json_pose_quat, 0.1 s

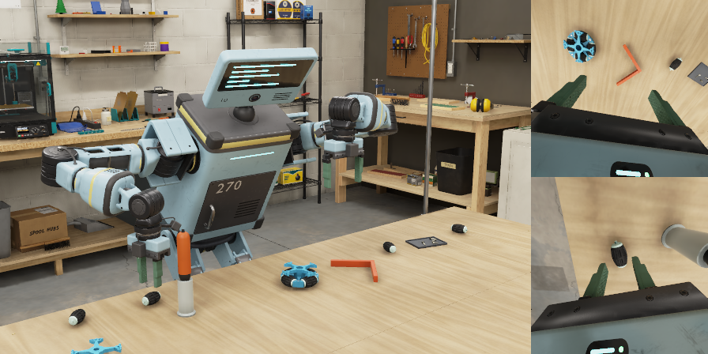R 351 -462 68, 0 0 -100, 95 30 0, 44. L 489 96 279, 0 0 -100, 0 100 0, 110. Base. Camera 1825 -1174 707, -78 58 -22, 60 80 -1
{"right": {"position": [0.351, -0.462, 0.068], "rotation": [0.000, -0.591, -0.806, 0.002], "gripper": 0.044}, "left": {"position": [0.489, 0.096, 0.279], "rotation": [0.002, 0.000, -1.000, 0.000], "gripper": 0.110}, "base": [0.000, 0.000, 0.000]}

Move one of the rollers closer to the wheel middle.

{"right": {"position": [0.350, -0.462, 0.067], "rotation": [0.000, -0.591, -0.807, 0.002]}}
